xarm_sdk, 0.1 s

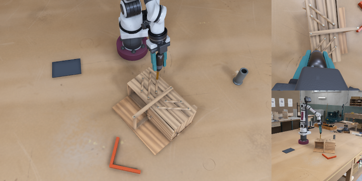R 296 79 240, 19 7 -98, 35 -94 0, 33. Camera 879 -82 1090, -49 5 -87, 13 99 -1
arm.set_servo_cartesian([296.1, 79.1, 239.6, -180.0, -11.9, 20.7])
arm.set_gripper_position(353)

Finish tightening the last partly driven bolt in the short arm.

arm.set_servo_cartesian([295.9, 78.1, 235.8, -180.0, -12.0, 20.6])
arm.set_gripper_position(247)
